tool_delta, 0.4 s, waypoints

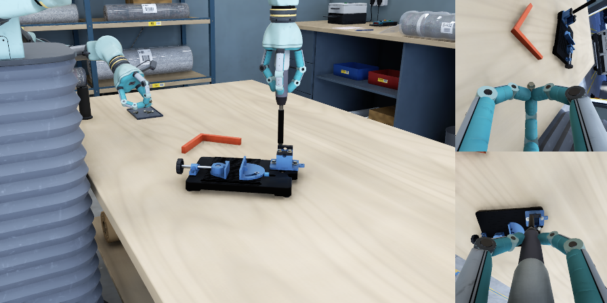R 125 223 1056, 1 100 -1, 73 -1 -68, 21, tips 0 -20 145, 16 10 146, -16 8 146. L -246 331 1320, 55 63 -55, 48 -77 -41, 1, tips 0 9 133, 8 -5 133, -7 -4 132. Base. Camera 438, 0 34 94, 100 1 0

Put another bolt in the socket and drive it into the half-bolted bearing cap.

R494486470501501500485t502525486i470478475m525486483 L499500499500500500499t500496498i496505496m503502497 B500500500
